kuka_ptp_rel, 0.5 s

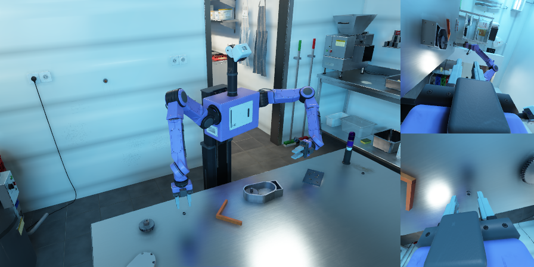R joints 164 43 -44 107 -20 -39 3, 317 -578 83, 0 0 -100, -40 -92 0, 46. L joints 103 49 40 100 55 -67 -33, 471 84 174, 1 -100 0, 1 0 100, 26. Torso joints 715. Base. Camera 1233 -1113 964, -73 53 -43, 60 80 -5

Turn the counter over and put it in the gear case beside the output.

R: PTP_REL {A1 -8.49, A2 5.85, A3 -5.92, A4 -20.11, A5 22.40, A6 -8.50, A7 -20.59}
L: PTP_REL {A1 -0.16, A2 -0.06, A3 0.03, A4 -0.14, A5 0.03, A6 -0.09, A7 -0.04}
